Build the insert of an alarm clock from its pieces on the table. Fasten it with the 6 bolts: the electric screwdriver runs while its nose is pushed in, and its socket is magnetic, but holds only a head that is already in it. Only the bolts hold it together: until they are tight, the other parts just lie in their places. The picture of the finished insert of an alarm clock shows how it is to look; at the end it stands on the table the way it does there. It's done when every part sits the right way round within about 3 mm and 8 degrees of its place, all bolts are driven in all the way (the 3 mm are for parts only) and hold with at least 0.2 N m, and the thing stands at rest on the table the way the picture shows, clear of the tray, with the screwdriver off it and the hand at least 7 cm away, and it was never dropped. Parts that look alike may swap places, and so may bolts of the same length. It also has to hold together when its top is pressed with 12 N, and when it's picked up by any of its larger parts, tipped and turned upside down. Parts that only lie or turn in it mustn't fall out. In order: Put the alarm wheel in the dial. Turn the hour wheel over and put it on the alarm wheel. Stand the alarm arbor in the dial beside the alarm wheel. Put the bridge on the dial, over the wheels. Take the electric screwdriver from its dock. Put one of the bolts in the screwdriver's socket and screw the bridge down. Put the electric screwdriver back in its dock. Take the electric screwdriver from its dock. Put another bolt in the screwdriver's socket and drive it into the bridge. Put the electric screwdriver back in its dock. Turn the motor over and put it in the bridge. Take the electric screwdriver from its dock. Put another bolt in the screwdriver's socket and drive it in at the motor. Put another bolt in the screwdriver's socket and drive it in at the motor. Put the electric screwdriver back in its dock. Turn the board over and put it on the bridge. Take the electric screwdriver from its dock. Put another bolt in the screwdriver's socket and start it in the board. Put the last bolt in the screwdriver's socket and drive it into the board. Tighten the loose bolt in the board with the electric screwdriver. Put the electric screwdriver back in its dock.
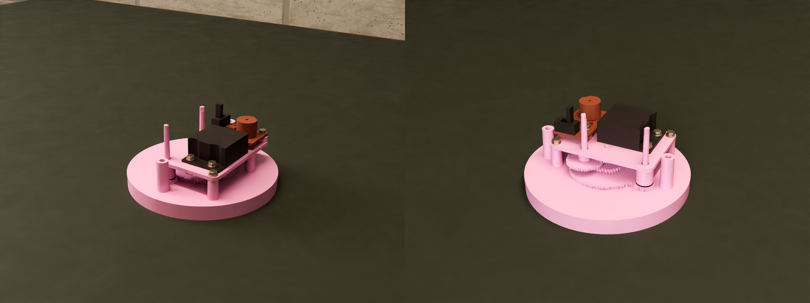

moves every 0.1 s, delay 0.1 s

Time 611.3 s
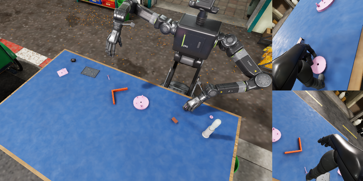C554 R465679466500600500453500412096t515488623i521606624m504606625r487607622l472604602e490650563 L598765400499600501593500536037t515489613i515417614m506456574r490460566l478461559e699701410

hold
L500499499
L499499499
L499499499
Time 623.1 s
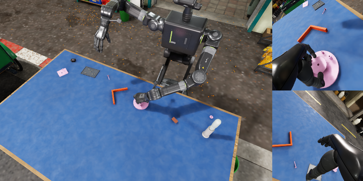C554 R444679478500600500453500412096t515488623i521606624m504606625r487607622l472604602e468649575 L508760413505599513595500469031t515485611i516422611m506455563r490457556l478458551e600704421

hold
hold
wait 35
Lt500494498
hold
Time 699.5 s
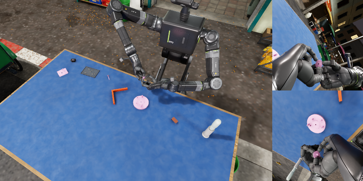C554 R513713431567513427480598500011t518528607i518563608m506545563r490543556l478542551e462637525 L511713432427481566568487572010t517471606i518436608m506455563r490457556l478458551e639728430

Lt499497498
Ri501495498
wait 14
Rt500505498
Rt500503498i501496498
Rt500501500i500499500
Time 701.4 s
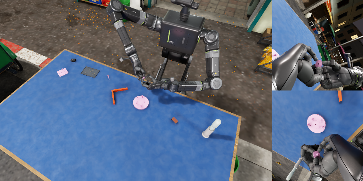C554 R513713431567513427480598500011t518528607i518564608m506545563r490543556l478542551e462637525 L511713432427481566568487572010t517471606i518436608m506455563r490457556l478458551e639728430

Rt500499500i500501500 Li501506498
Rt500498500i500502500
Rt500497500
Rt500497500i500503500
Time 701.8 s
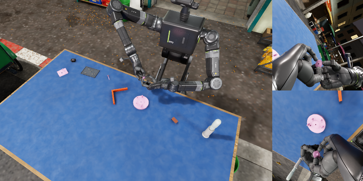C554 R513713431567513427480598500013t518527607i518565608m506545563r490543556l478542551e462637525 L511713433427481566568487572010t517471606i517436609m506455563r490457556l478458551e639728430

Rt499494500i499506500m500499502r500499502l500499501 Lt499498498
Rt499496500m500499506r500498504l500499504
Rm500498507r500497505l500499503
Rt500500499m500499507r500499506l501499505
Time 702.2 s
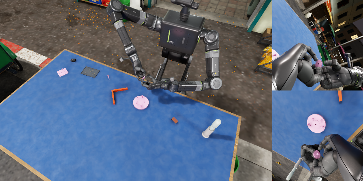C554 R513713431567513427480598500020t517522607i517571608m506544567r490542559l478540553e462637525 L511713433427481566568487572010t516471606i517436609m506455563r490457556l478458551e639728429

Rm500500505
Rm500501504r500501503l500500503
R500499502r500500502l500500502
R496498507r500500502l500500502
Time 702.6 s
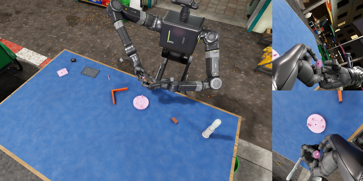C554 R513713431567513427480598500020t517522606i517571608m506543573r490541564l478540557e462637525 L511713433427481566568487572010t516471606i517436609m506455563r490457556l478458551e639728430

R492497512
R489496514r500499501
R490497512l501499501 L501499501499500500500
R493499508500498502500 L501500499497501500500
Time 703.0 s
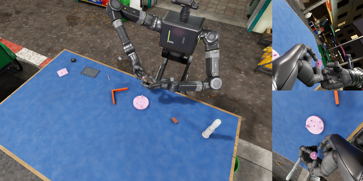C554 R509712436567513427480598500021t517522606i517571608m506544574r490540566l478540559e459639533 L511713433427481566568487572010t516471606i517436609m506455563r490457556l478458551e639728429

R495501504500496504500 L500501497495503500500
R494502502499494507500 L500504495492505499500
R491503503498492509500 L500507494489506499500
R488505503498489511500 L500508493486508499500e490499498
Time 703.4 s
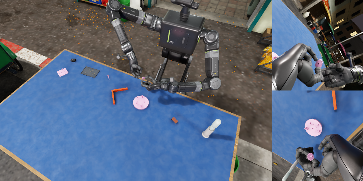C554 R506713438570518431473596498021t517522606i517571608m506544574r490540566l479539560e458642536 L511715431430488571572493569010t516471606i517436609m506455563r490457556l478458551e637730431

R487507503498488512500 L499508493484509499500
R487507503498488513500 L498508492483510498500t500498499
R487507504498488514500 L498508493483510498500
R487506505498487513500 L499508494484509498500
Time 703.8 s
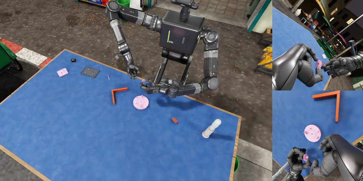C554 R500717439577529443458590489021t517522606i517571608m506544574r490540566l479539560e457645538 L510720429441507580581506559010t516471606i517436609m506455563r490457556l478458551e631727428

R489506505498487513500 L499508494484509499500i501506497
R489506505498488513500 L498508494483509499500
R489507505498488513500 L497507494483510498500
R488507505498488513500 L498508494484510498500
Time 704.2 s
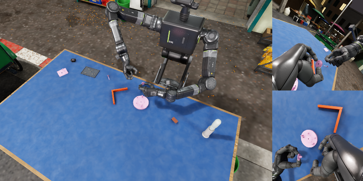C554 R495721442580543457445580478021t517522606i517571608m506544574r490540566l479539560e456647538 L509724426452527583588517545010t516471607i518436609m506455563r490457556l478458551e624723426

R488507506498488513500 L499508494483509498500
R488506506498488514500 L499509494483509498500
R489505505498488514500 L499508494484510499500
R490506504498488513500 L499509494484510499500
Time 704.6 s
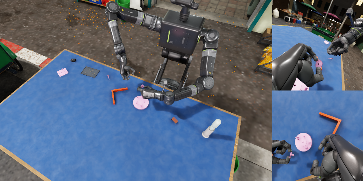C554 R489724445576557470435568465021t517522606i517571608m506544574r490540566l479539560e456646539 L509729423465548580593523527010t516471607i518436609m506455563r490457556l478458551e617718423

R491507505498487513500 L499509494483509498500
R490507505498488513500 L499509495483509498500
R490506505498488513500 L500508496483509498500
R490506505498488513500 L500509496483510498500
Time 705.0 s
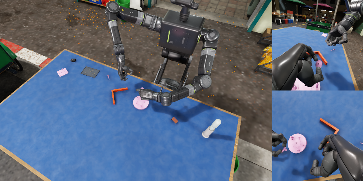C554 R484729447568571482432552449021t517522606i517571608m506544574r490540566l479539560e456646539 L508735420478569569597525505010t516471607i518436609m506455563r490457556l478458551e611712422

R490506505498487513500 L499509495484510499500
R489506505498487514500 L499509496484509499500
R489506504498488514500 L499509497483509499500e488486498
R490507504498488513500 L499509496483510498500
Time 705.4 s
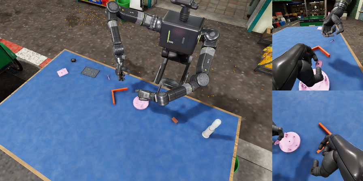C554 R479732449557582491433539437021t517522606i517571608m506544574r490540566l479539560e457645538 L508739418487582555597523488010t516471607i518436609m506455563r490457556l478458551e605707421

R490507504498488513500 L499508496484510498500
R490507505498488513500 L499509497484509499500t500498498
R491506505498488513500 L500509496483509499500
R492506506498488513500 L500509496483509498500
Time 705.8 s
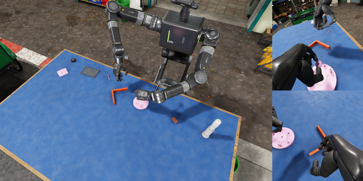C554 R474736451542591497439526425021t517522606i517571608m506544574r490540566l479539560e457645538 L507744416495593536594516470010t516471607i518436609m506455563r490457556l478458551e601703421

R492506506498487513500 L499509496484509498500
R492507507498488513500 L499509497484509499500
R492507506498488513500 L499509497485509499500
R491507507498488513500 L499510498489507499500
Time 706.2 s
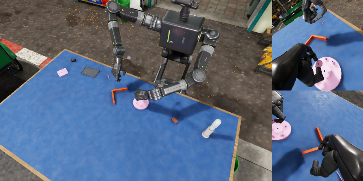C554 R469739454524597501450513414021t517522606i517571608m506544574r490540566l479539560e456646539 L507749413500599513589506455010t517471607i518436609m506455563r490457556l478458551e598700422

R490507506498488513500 L499511498493504499500
R491507506498489512500 L500514499496502500500
R493506505498490510500 L501516500
R495505504499493507500 L502516499
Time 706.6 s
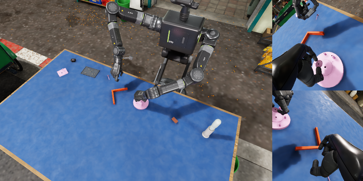C554 R464743456506600501464503407021t517522606i517571608m506544574r490540566l479539560e455649542 L506755412502600503586500450010t517471607i518436609m506455563r490457556l478458551e596702423

R497502502499496505500 L501512500
R498500501499498503500 L501507500
R500499501
hold
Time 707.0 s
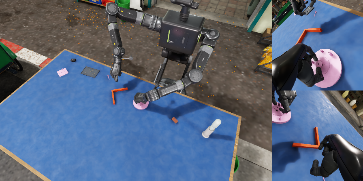C554 R462744457500600500470500405021t517522606i517571608m506544574r490540566l479539560e455651544 L506760411502600504587500450010t517471607i518436609m506455563r490457556l478458551e595704425

hold
hold
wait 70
L502500501500500503500
L503501502500500506500
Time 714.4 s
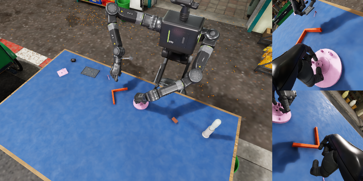C554 R462744457500600500469500405021t517522606i517571608m506544574r490540566l479539560e455651544 L506760412500600503586502450010t517471607i518436609m506455563r490457556l478458551e596704424

L503502501500500505500
L502501501
L501501501e499498499
L500500501
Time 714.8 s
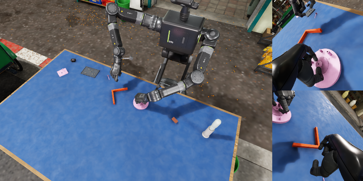C554 R463744457500600500470500405021t517522606i517571608m506544574r490540566l479539560e455651544 L506761412496600504586505450010t517471606i518436609m506455563r490457556l478458551e598706424

Li501506497
hold
L502499500
hold
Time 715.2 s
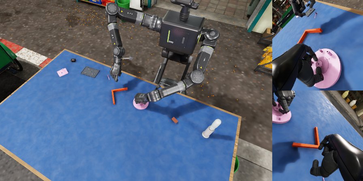C554 R462744457500600500469500405021t517522606i517571608m506544574r490540566l479539560e455651544 L506761412496600504586505450010t517471606i518436609m506455563r490457556l478458551e598706424

L502499501
Lt500499499
hold
L501499500
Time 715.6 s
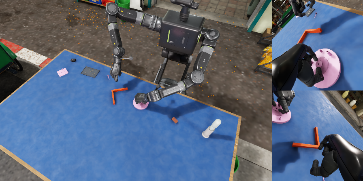C554 R462744457500600500469500405021t517522606i517571608m506544574r490540566l479539560e455651544 L506761412496600504586505450010t517471607i518437608m506455563r490457556l478458551e599706423

Li501507497
L501499500
Lt500498498i501506497
L502499500t500497498
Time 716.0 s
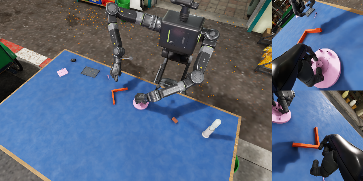C554 R462744457500600500469500405021t517522606i517571608m506544574r490540566l479539560e455651544 L506761412496600504586505450010t517472607i518437608m506455563r490457556l478458551e598706424

hold
hold
hold
hold
hold
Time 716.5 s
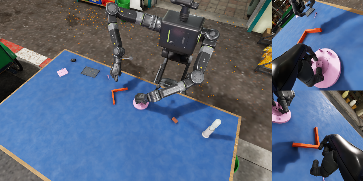C554 R462744457500600500469500405021t517522606i517571608m506544574r490540566l479539560e455651544 L507761412496600504586505450010t517471607i518437608m506455563r490457556l478458551e598706424

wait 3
L501500500
hold
L501500501
hold
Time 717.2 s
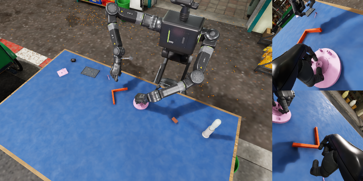C554 R462744457500600500469500405021t517522606i517571608m506544574r490540566l479539560e455651544 L506761412496600504586505450010t517471607i518437608m506455563r490457556l478458551e598706424

hold
hold
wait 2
L501499500
L501500500501500500500
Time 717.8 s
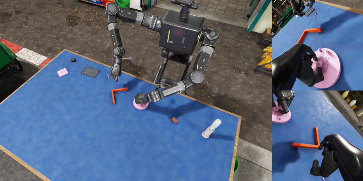C554 R462744457500600500469500405021t517522606i517571608m506544574r490540566l479539560e455651544 L506762412496600504586505450010t517472607i518437608m506455563r490457556l478458551e598706424

L501501501
L501501501
L501501501
L501501501
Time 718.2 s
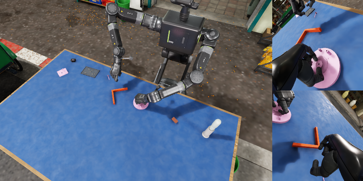C554 R462744457500600500469500405021t517522606i517571608m506544574r490540566l479539560e455651544 L506762412496600505586506450010t517471607i518437608m506455563r490457556l478458551e598706424

Li501505498
hold
hold
hold
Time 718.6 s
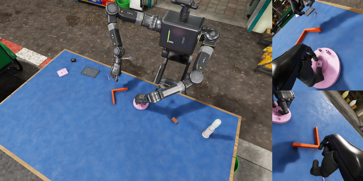C554 R462744457500600500469500405021t517522606i517571608m506544574r490540566l479539560e455651544 L506763412496600504586506450010t517471607i518437608m506455563r490457556l478458551e598706424

hold
hold
Lt500498498i501504498
Lt500499500i500501500
Lt500501500i500499500
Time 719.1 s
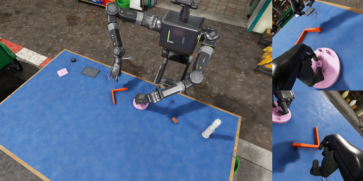C554 R462744457500600500469500405021t517522606i517571608m506544574r490540566l479539560e455651544 L506763412496600505586506450010t517471607i518437608m506455563r490457556l478458551e598706424

Lt500502500i500498500
Lt500503501i500497500
Lt499505500i499494500m500501503r500501502l500501501
Lt500503499m500501507r500503503l501502505
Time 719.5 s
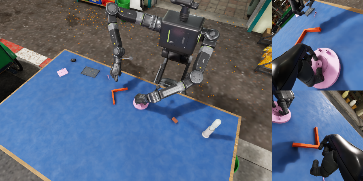C554 R462744457500600500469500405021t517522606i517571608m506544574r490540566l479539560e455651544 L506763412496600505586506450015t517474607i518433608m506455563r490457556l478458551e598706424

Lm500502507r500501505l500501504
Li500499499m500501507r500501503l501502504
Lm500500505r500499504l500501504
Lr500500504l501501504
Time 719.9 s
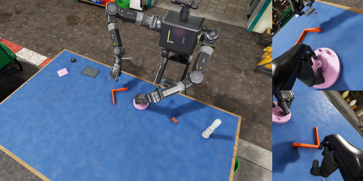C554 R462744457500600500469500405021t517522606i517571608m506544574r490540566l479539560e455651544 L506763412496600505586506450017t517476606i517430608m506457573r490459562l479461557e598706424

Lm500499502
L501497500r500500502
L502492500r500500502l500500501
L502486500r500501501
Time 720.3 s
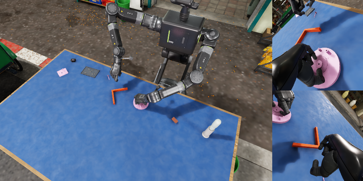C554 R462744457500600500469500405021t517522606i517571608m506544574r490540566l479539560e455651544 L506762412496600505586506450018t517476606i517430607m506456574r490459565l479461559e598706424

L503481501r500501501
L502477501
L501470501
L499467501
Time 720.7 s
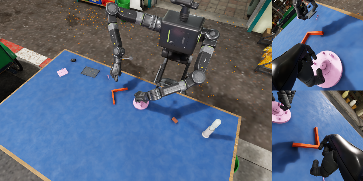C554 R462744457500600500469500405021t517522606i517571608m506544574r490540566l479539560e455651544 L507753412496600504586506450018t517476606i517430607m506456574r490460566l479461560e600703422

L500471501
L501480501
L502490500
hold
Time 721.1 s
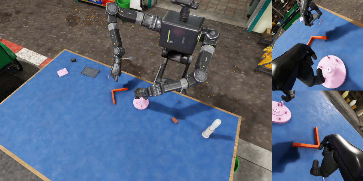C554 R462744457500600500469500405021t517522606i517571608m506544574r490540566l479539560e455651544 L506744412496600504586506450018t517476606i517430607m506456574r490460566l479461560e600699420

hold
hold
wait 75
R501499501t500503500i500497500
R499499503500502500500t500509500i500495500
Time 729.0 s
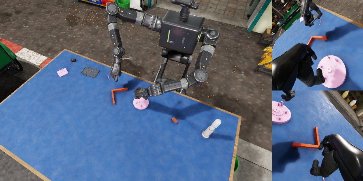C554 R462744457500600500469500405020t517522606i517571608m506544574r490540566l479539560e455651544 L506744412496600504586506450018t517476606i517430607m506456574r490460566l479461560e600699420

R496500505500506500500t500510500
R492501508500510500500t500504500i500495500 L501498501
R489502511500513500500t500499500i500495500
R486502514500516500500t500498500
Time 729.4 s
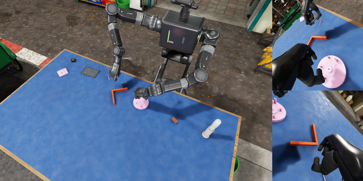C554 R459745460500600500458500409009t517530606i518564608m506544574r490540566l479539560e454654547 L506744412496600505586506450018t517476606i517430607m506456574r490460566l479461560e600699420

R485501516500518500500t500501500i500497500
R484501516500518501500t500503500
R484501516500518501500t501504499i501495498m500500499l500500499
R484501516501518500500t501508497i502491496m500500497r500500497l500500498
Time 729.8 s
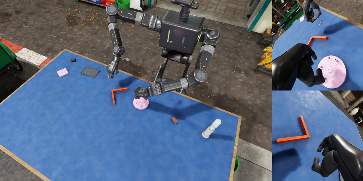C554 R452746466500600499436500423006t517531606i518561608m506544574r490540566l479539560e454658553 L506744412496600504586506450018t517476606i517430607m506456574r490460566l479461560e600699420

R484500516501519500500t501510496i502490495l501500497
R484500515500519500500t500499501i499504502m500500502r500500501l500500501
R484501515500519501500m500500502r500500502
R484501516501518501500m500500502l500500501
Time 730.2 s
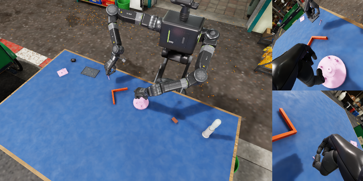C554 R445747473500600500417500444001t518535605i518559607m507544574r490540565l479539559e454661556 L506744412496600504586506450018t517476606i517430607m506456574r490460566l479461560e600699420

R484501517501518500500l500500501
R485503517500518500500
R487507515500516500500
R491515508500510501500
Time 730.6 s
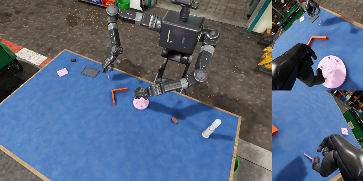C554 R437750480500600500405500468005t518533606i518562608m507544574r490540566l479539560e454662558 L506744412496600504586506450018t517476606i517430607m506456574r490460566l479461560e600699420

R496521502500505501500
R500521500
R502515500
R502507500500500500500
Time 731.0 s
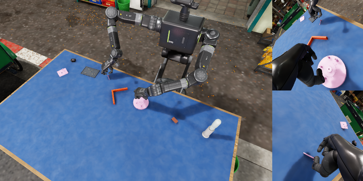C554 R437758480500600500404500471005t518533606i518562608m507544574r490540566l479539560e453662552 L506744412496600505586506450018t517476606i517430607m506456574r490460566l479461560e600699420

hold
hold
hold
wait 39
R501501501
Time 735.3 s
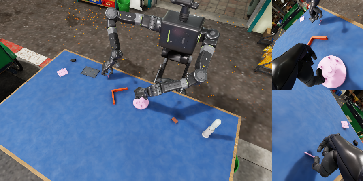C554 R437758480500600500404500471005t518533606i518562608m507544574r490540566l479539560e453662551 L506744412496600504586506450018t517476606i517430607m506456574r490460566l479461560e600699420

R501503501
R501504500500499500500e500498494
R501504500 Le500497499
R501503500
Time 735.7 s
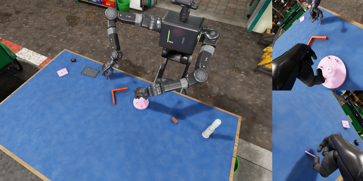C554 R437761480500600500405500470005t518533606i518562608m507544574r490540566l479539560e453662549 L506744412496600505586506450018t517476606i517430607m506456574r490460566l479461560e600699420

R501503501
R501505501
R501504500
R501504500499499500500e500499495
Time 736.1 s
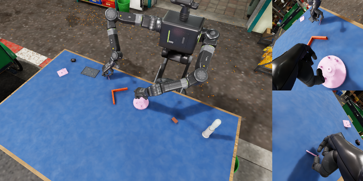C554 R437763480500600500405500470005t518533606i518562608m507544574r490540566l479539560e452662547 L506744412496600504586506450018t517476606i517430607m506456574r490460566l479461560e600698420

R501505501
R501505501
R501504501e500498492
R501502500
